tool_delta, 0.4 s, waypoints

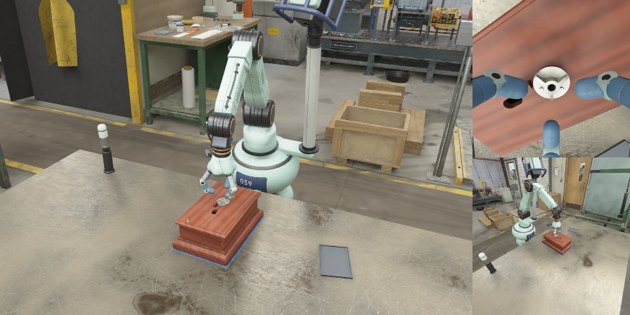R -35 758 1229, 1 100 2, 100 -2 8, 49, tips 0 -33 134, 28 16 134, -28 17 134. Base. Camera 907, 1 45 89, 100 -2 0

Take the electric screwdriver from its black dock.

R500500500500500500575t500458515i537521515m464521515
